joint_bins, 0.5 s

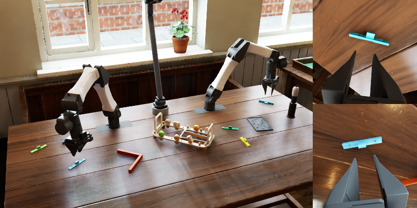R joints -39 25 85 68 79 -75, 349 -545 68, 14 13 -98, -59 80 2, 34. L joints -87 28 81 66 88 44, 115 682 66, 4 7 -100, -75 -65 -8, 34. Camera 1708 -642 952, -84 30 -44, 34 94 -1

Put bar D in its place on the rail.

127 128 137 116 127 130 114 129 128 136 123 129 129 115
